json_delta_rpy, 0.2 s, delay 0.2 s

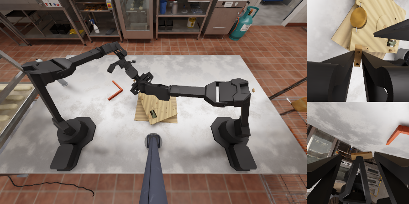R 354 100 915, 75 39 -54, -62 71 -34, 46. L 378 124 911, -35 -42 -84, -75 -41 51, 8. Head 0 60. Camera -93 0 1412, 50 0 -87, 0 -100 0

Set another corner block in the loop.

{"right": {"position": {"x": 9.7, "y": -15.5, "z": -7.4}, "rotation": {"roll": 1.8, "pitch": 5.7, "yaw": -5.3}}, "left": {"position": {"x": 1.0, "y": 0.5, "z": 9.5}, "rotation": {"roll": -2.2, "pitch": 2.8, "yaw": 0.6}, "grip": 0.00}}
